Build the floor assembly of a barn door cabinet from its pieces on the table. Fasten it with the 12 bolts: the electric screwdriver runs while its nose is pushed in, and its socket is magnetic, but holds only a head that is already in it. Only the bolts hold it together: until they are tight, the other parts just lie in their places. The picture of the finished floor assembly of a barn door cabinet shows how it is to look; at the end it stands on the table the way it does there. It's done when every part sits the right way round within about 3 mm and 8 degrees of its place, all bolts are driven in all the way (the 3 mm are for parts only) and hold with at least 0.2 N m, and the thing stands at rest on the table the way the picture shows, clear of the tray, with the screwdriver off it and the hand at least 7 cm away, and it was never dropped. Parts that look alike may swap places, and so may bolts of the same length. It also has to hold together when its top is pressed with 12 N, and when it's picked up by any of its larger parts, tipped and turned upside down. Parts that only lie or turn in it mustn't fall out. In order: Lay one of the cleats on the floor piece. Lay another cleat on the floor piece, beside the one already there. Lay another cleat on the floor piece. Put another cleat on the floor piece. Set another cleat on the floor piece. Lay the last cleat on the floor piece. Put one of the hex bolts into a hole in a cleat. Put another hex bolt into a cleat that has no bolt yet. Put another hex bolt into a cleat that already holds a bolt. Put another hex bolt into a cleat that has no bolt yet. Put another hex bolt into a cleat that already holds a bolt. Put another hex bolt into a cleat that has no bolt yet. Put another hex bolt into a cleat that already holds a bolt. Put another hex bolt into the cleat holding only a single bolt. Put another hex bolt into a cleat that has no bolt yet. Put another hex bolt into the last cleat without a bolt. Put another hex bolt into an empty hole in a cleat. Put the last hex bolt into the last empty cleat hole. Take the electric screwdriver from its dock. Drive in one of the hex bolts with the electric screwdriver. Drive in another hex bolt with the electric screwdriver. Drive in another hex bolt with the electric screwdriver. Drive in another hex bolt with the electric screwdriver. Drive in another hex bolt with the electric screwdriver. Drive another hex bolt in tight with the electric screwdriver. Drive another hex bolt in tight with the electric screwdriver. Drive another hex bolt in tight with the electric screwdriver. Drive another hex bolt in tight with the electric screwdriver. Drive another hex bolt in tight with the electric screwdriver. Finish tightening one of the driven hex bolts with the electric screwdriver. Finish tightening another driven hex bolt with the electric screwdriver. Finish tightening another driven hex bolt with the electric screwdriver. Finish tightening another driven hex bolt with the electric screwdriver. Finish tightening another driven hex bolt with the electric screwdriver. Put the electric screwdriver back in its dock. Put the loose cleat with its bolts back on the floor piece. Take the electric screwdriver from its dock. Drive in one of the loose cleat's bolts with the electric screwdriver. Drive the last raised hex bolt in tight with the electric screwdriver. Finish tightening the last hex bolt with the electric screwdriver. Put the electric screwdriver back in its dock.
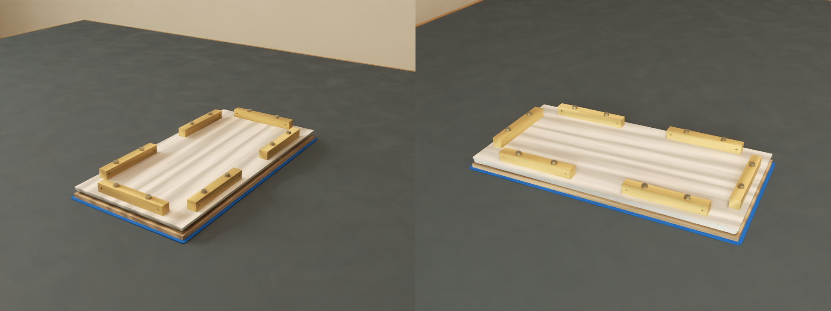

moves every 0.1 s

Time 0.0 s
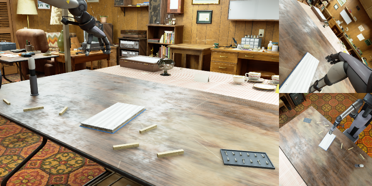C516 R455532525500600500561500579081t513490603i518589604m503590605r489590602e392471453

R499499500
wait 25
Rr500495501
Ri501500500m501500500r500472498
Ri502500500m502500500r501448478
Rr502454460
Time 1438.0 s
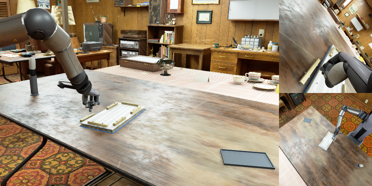C516 R446595526500600500544500590000t517537568i515540604m505536562r492533556e427502449

R498518500
R498514500
R498510501
R498507502
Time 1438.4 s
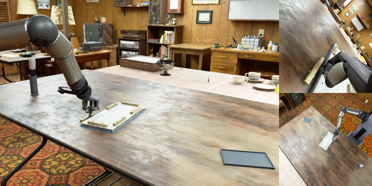C516 R446600526500600500544500590000t517537568i515540604m505536562r492533556e428507450

R496504502
R494499503
R492497503
R492495504
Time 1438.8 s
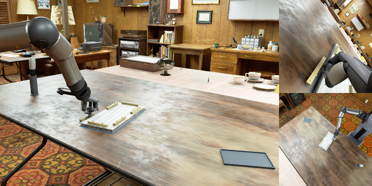C516 R444601527500600500545500590000t517537568i515540604m505536562r492533556e428508450

R492495504i499503501
R491496504i500500501
R490497504i499503501
R490498504i500500501
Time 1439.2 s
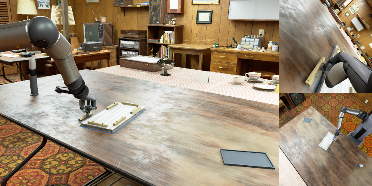C516 R442600528500600500544500590000t517537568i514541605m505536562r492533556e428507450

R492498503i500499500
R493497502
R495494502
R497489501
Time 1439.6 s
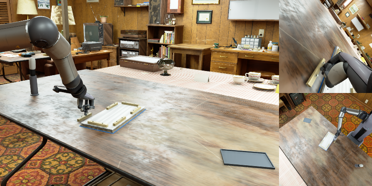C516 R440599529500600500544500590000t517537568i514541605m505536562r492533556e428507450

R499483501e498491495
R500479500
R499483500
R499489500
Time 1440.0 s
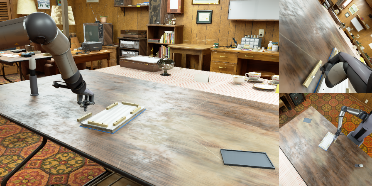C516 R440594529500600500545500590000t517537568i514540605m505536562r492533556e427504449

hold
hold
hold
R499499500
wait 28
R499499500500502499500
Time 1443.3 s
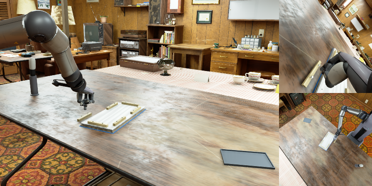C516 R440593529500600500544500590000t517537568i514540605m505536562r492533556e427503449

R499498500500505499500
R499498500500510500500
R499497501500515500500
R500497501500520500500
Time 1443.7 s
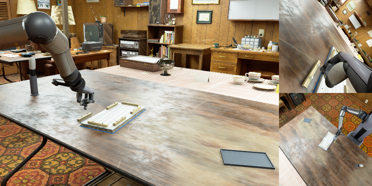C516 R440593529500600500552500586000t517537568i514540605m505536562r492533556e427504448

R500497501500523500500
R501497501500524500500
R501497500500524500500
R502497500500525500500
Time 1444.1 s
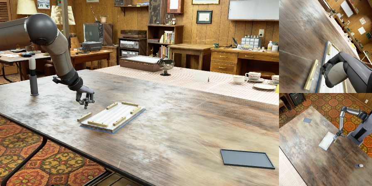C516 R440592529500600500571500570000t517537568i514540605m505536562r492533556e427505450

R503497500500525499500
R503498500500525499500e500503514
R504498501500525499500
R504499500500525500500
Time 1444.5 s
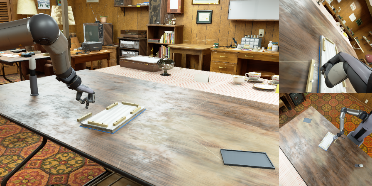C516 R441592529500600500586500551000t517537568i514540605m505536562r492533556e427506454

R503499500500525500500
R503499500500525500500
R503499500500525500500
R503499500499524500500
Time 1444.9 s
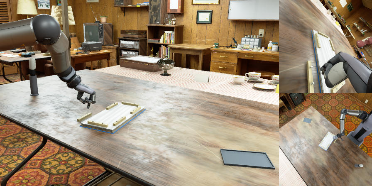C516 R443592529500600500597500523000t517537568i514540605m505536562r492533556e427506460

R503499501500524500500
R502499501500525500500
R502500500500525500500
R501500500500525500500
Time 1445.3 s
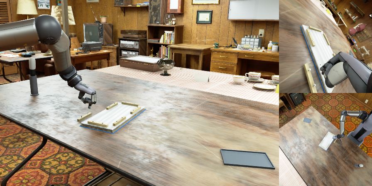C516 R444592529499600500600501497000t517537568i514540605m505536562r492533556e426506466

R501500500499525500500
R501501500499524500500
R500501500499523499500
R499501500500520499500e498508513
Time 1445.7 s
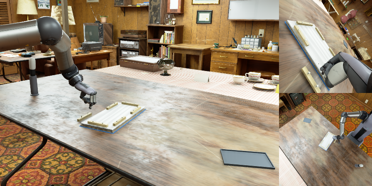C516 R445592530499600500596501471000t517537568i514540605m505536562r492533556e425508472

R499501500500516499500
R499500501500510500500
R499500500
hold
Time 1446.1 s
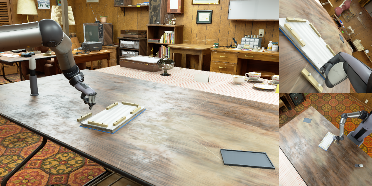C516 R445593530499600499590500457000t517537568i514540605m505536562r492533556e424510475

hold
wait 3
Rt500500503i500504501m500500501
Rt499496518i500517503m500501512
Rt497479534i501534503m499515532
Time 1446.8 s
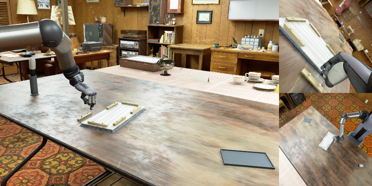C516 R445592530499600499590500457000t517537573i514546606m505536566r492533556e424510475

Rt496460532i504539500m500542540
Rt497457517i504531496m501549528
Rt498473503i505517496m501539510
Rt499488498m501518500
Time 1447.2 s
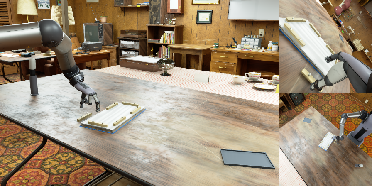C516 R445592530499600499590500457079t513494604i519584606m505586606r492533556e424510475

Rt499495499
Rm500502500
hold
Rt500499500
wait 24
Rt500503501i500501500m500498500
Rt500512502i500492500m500490500
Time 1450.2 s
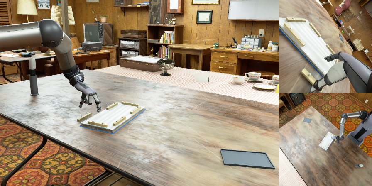C516 R445592530499600499590500457081t512491604i520585606m505588605r492533556e424510475

R498500501t500513501i500491500m500488500
R495501502t500512500i500491499m500488500
R493503503t500509499i500492499m500488500
R491504503t500511500i500490500m500488500
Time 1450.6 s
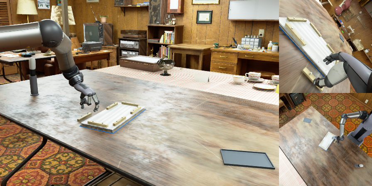C516 R444593530499600499590500457056t512505605i520573605m505574605r492533556e424510475

R490505503t500514500i500488500m500488500
R490506503t500502500i500498500m500497500
R490507503t500502500i500500499m500500499r500500498
R492509503t500501500i500499500m500499500
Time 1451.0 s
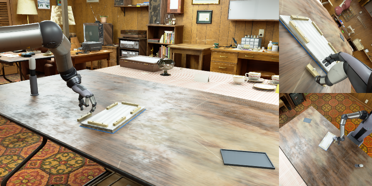C516 R441595531499600499590500457040t512513605i520566605m505566605r492534555e424511477

R494511503501500499500i500498500m500498500
R496513502r500501499
R497515501t500502500i500499500m500499500
R498514500i500499500m500499500
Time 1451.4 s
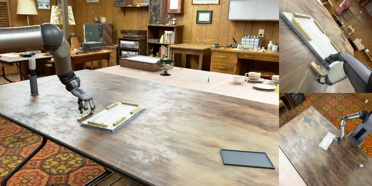C516 R440600532500600500590500457036t512516605i520564605m505564605r492534554e423513479

R498511500t500502500
Ri500498500m500499500
R499503500t500502500m500499500
Rm500499500
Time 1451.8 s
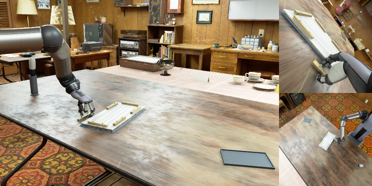C516 R440602532500600500590500457032t512518605i520562605m505562605r492534554e423514480

Rt500502500i500499500m500499500
Ri500498500m500499500
Rt500502499
Ri500498500m500499500
hold
Rt500501500
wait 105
Rt500499500
R499498500t500503500i500495500m500496500r500499502
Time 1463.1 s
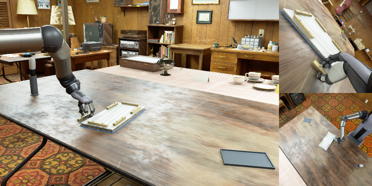C516 R440602532500600500590500457026t513521604i520559605m505559605r492534554e423515480

hold
Ri500495500m500496500
Rt500503500i500495500m500496500
Ri500495500m500496500
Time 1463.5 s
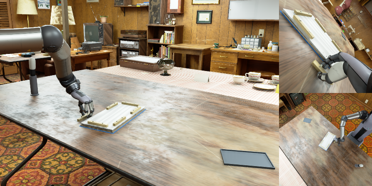C516 R440602532500600500590500457017t513524604i520553605m505555605r492533555e423514480

Rt500503500i500495500m500496500
Rt500503500i500495500m500496500
Rt500503500i500495500m500496500
Rt500503500m500496500
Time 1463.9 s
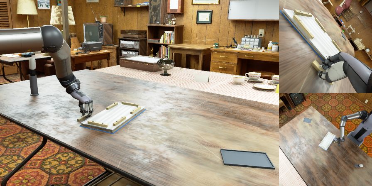C516 R440602532500600500590500457010t513527604i520549606m505550605r492533555e423514480

Rt500499500i500500499m500496500
Rt500502500i500497499m501500500
Rt500503499m500500499r500501499
Rr500501498
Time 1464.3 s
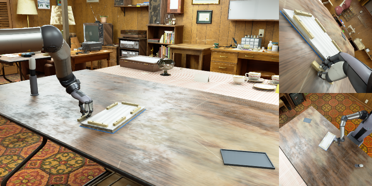C516 R440602532500600500590500457009t513526605i521547606m505548605r492534555e423514480

hold
hold
Rr500500499
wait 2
R499498500
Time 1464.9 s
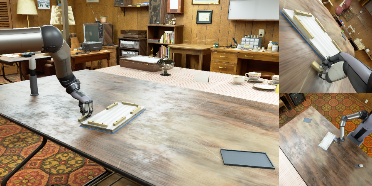C516 R440602532500600500590500457009t513526604i521547606m505549605r492534553e423514480

R499496500
R498492499
R498487499t501503500
R500483498
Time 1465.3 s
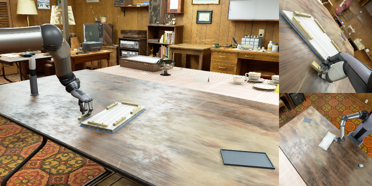C516 R440600532500600500590500457009t512526605i521547606m505549605r492534553e423513479

R502481498
R507483496t501503499
R512487494i499498499
R517493491499499500500
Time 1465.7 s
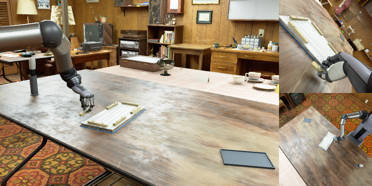C516 R442595531500600500590500457009t513526605i521547606m505549605r492534553e424510477

R520497489
R521499489
R520500490
R516500492
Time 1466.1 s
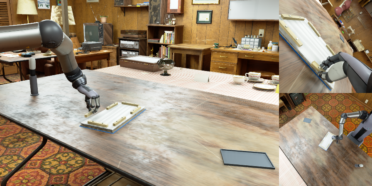C516 R449595527500600499591500458009t513526604i520547605m505549605r492534553e425510473

R510501494
hold
R502500498
hold
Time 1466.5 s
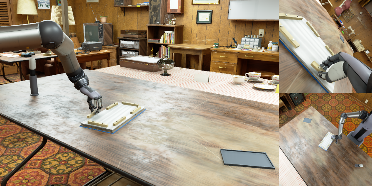C516 R451595526500600499591500458009t513526604i520547605m505549605r492534553e425510472

hold
hold
hold
hold
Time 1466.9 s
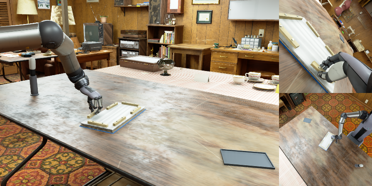C516 R451595526500600499591500458009t513526604i520547605m505549605r492534553e425510472

hold
hold
hold
hold
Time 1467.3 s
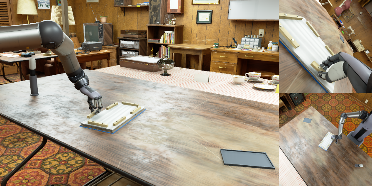C516 R451595526500600499591500458009t513526604i520547605m505549605r492534553e425510472

hold
hold
hold
hold
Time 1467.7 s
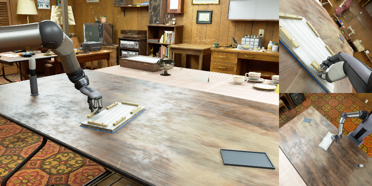C516 R451595526500600499591500458009t513526604i520547605m505549605r492534553e425510472

hold
hold
hold
hold
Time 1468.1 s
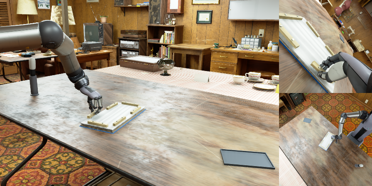C516 R451595526500600499591500458009t513526604i520547605m505549605r492534553e425510472

hold
hold
hold
hold
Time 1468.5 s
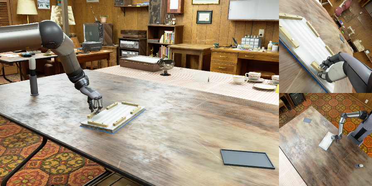C516 R451595526500600499591500458009t513526604i520547605m505549605r492534553e425510472

hold
R499499500500502500500
R500500500500504500500
R500502500500506500500
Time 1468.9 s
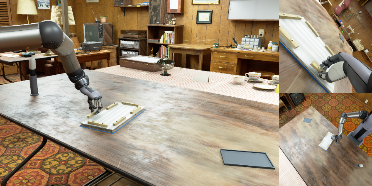C516 R451595526500600499590500456009t513526604i520547605m505549605r492534553e425511472

R500503500500507500500
R500504499500506500500
R500505499500505500500
R500505499
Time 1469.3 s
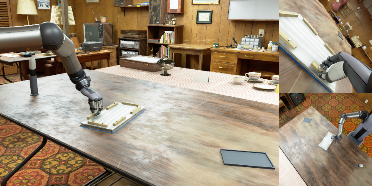C516 R452597525500600499587500450009t513526604i520547605m505549605r492534553e425512474

R499505500
R499503500
R499502500
hold
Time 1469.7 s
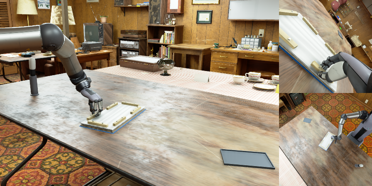C516 R452598526500600500586500450009t513526604i520547605m505549605r492534553e425513474

hold
hold
hold
hold
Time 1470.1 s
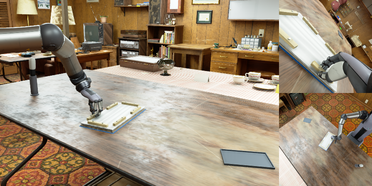C516 R452598526500600500586500450009t513526604i520547605m505549605r492534553e425513474

Rt500503499
R499500500
hold
hold
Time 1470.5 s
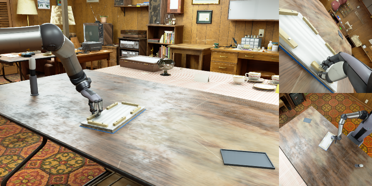C516 R452598526500600499586500450009t513526604i520547605m505549605r492534553e425513474

hold
hold
hold
hold
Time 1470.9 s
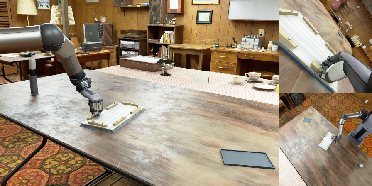C516 R452599526500600499586500450009t513526604i520547605m505549605r492534553e425513474

hold
hold
hold
hold
Ri500499500
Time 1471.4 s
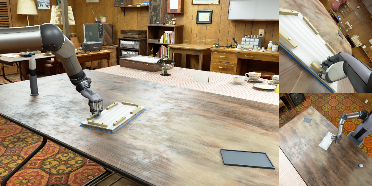C516 R452599526500600499586500450009t513526604i520547605m505549605r492534553e425513474

hold
hold
hold
hold
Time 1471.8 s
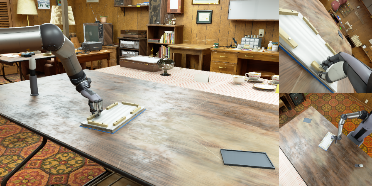C516 R452598526500600499586500450009t513526604i520547606m505549605r492534553e425513474

hold
hold
hold
hold
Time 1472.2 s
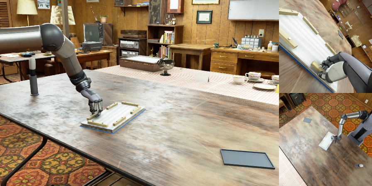C516 R452598526500600499586500450009t513526604i520547606m505549605r492534553e425513474

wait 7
R499500499
Rt500502500
Rt500501500i500499500
R500500500t500499500i500501500m500501500
Rt500498500i500503500m500503500
Rt500496500i500504500m500505500
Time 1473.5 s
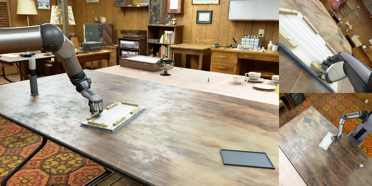C516 R452599525500600499586500450013t512524604i520548606m505551605r492534553e425513474

Rt500495500i500508500m500507500
Rt500494500i501510500m500507501r500500501
Rt500498500i500509500r500500502
Ri499505500
